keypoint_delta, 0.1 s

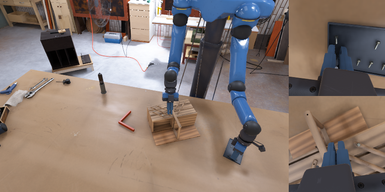R 149 789 734, -1 85 -53, -100 0 1, 6. L 506 927 511, -12 98 -14, 66 19 73, 10. Base. Camera 948, -1 67 75, 100 1 0

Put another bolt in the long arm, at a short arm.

R500503500494499500506499499 L500503501504502503498500496
